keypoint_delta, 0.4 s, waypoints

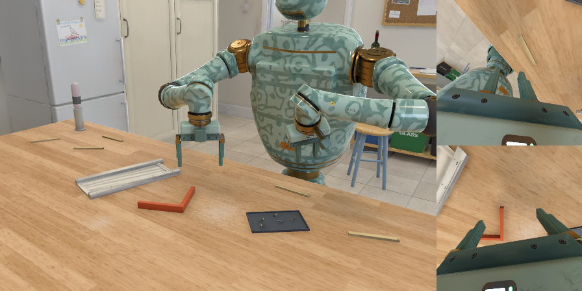R -50 425 1052, 0 100 0, 100 0 7, 110. L 262 398 1039, 16 87 47, -97 22 -6, 38. Base. Camera 1286, 0 33 94, 100 -1 0

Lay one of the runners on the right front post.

R500500500 L489577537517476537502501495 B500500500
